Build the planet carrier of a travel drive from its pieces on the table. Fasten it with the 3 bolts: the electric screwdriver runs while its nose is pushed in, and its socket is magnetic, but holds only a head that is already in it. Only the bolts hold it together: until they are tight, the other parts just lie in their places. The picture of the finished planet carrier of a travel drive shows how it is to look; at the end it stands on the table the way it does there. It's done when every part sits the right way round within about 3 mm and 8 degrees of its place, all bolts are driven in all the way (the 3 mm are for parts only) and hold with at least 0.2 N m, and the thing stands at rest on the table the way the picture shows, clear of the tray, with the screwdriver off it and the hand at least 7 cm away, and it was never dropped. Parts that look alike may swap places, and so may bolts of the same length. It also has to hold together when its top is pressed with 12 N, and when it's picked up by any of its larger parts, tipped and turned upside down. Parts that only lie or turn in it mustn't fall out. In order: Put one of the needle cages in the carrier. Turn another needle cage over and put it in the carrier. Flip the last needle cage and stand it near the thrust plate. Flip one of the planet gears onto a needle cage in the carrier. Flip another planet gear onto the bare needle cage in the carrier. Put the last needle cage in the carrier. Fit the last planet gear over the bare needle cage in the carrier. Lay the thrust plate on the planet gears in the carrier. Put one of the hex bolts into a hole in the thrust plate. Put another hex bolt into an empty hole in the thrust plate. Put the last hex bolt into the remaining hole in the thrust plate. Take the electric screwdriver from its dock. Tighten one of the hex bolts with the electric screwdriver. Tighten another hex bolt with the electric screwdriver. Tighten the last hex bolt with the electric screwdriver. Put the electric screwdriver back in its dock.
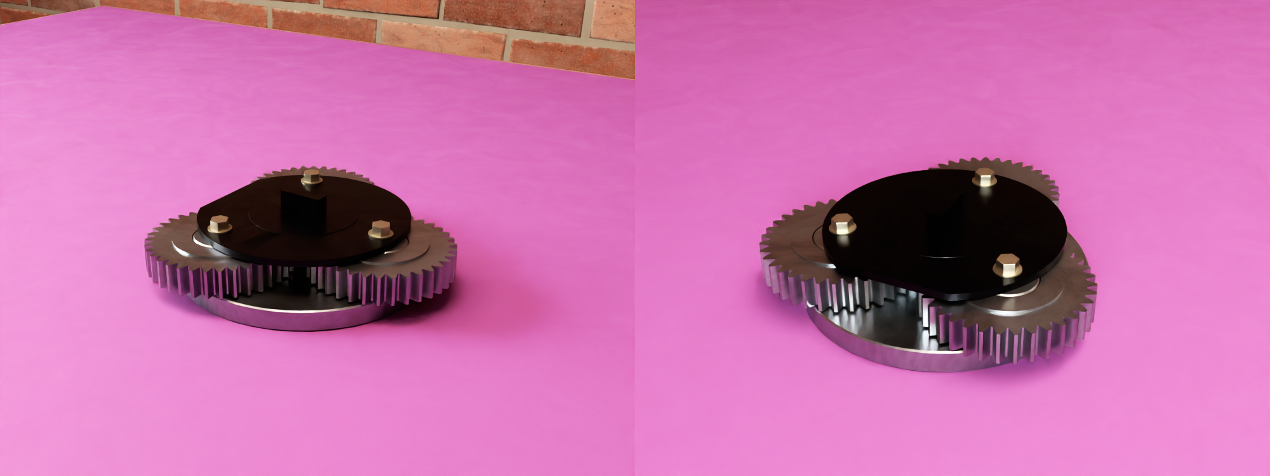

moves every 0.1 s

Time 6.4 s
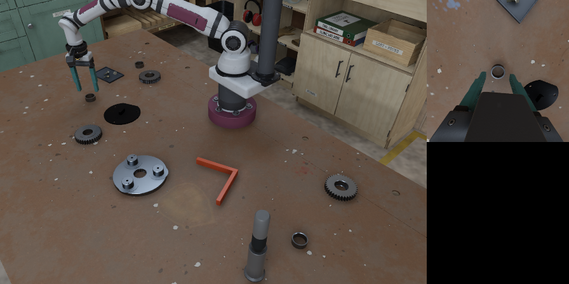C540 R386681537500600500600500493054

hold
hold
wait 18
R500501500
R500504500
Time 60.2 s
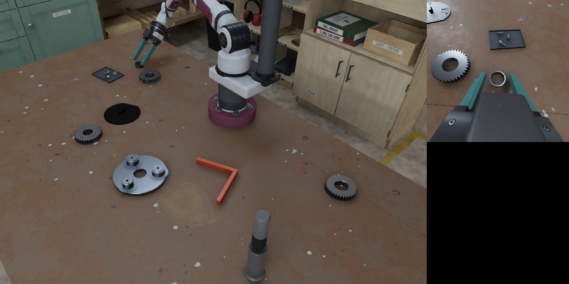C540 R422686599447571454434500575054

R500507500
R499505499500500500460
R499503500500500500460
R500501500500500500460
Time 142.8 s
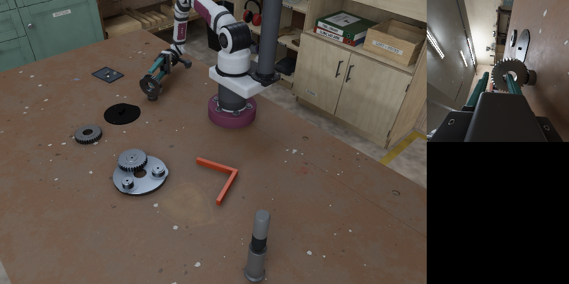C540 R445670538467500406499600500041

R499500498
R499500499
R499500499500500500460
R500500500
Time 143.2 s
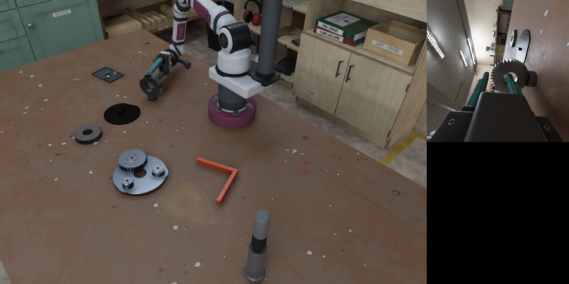C540 R444670537467500406499600500037

hold
R500501501500500500500
hold
hold
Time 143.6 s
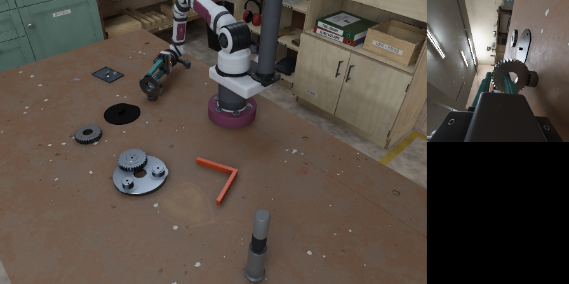C540 R444670537467499406499600499029

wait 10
R500501500
R500499500
R500497500
R499490499501500501500
R497483498501500502500
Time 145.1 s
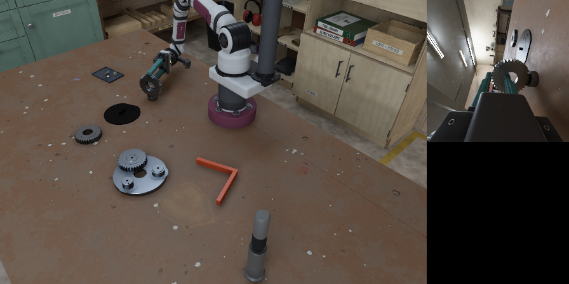C540 R444669537467500406500600500029

R490478494504500506500
R483477489509499511500
R475480482514498517500
R470483477518497522500
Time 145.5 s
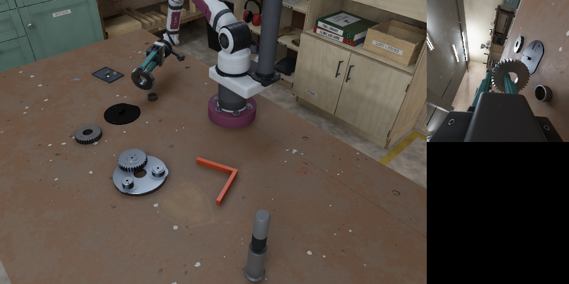C540 R438660533468508406485598514029

R470487472520495524500
R473489470521494525500
R477491468521493525500
R481493466521492525500
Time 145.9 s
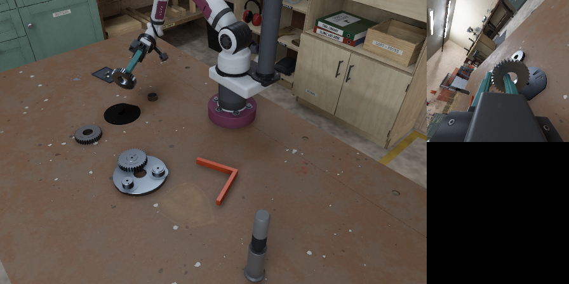C540 R426656520470526408452579538029

R484496463521490524500
R486498462521489524500
R489499461521487524500
R492500461521486523500
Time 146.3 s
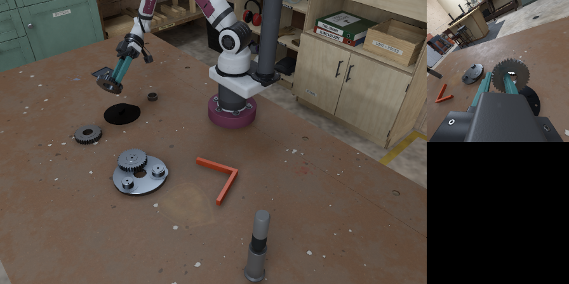C540 R420655504472544415424545548029

R495500460521485522500
R497500461520484522500
R499501462520482521500
R501503464520480520500
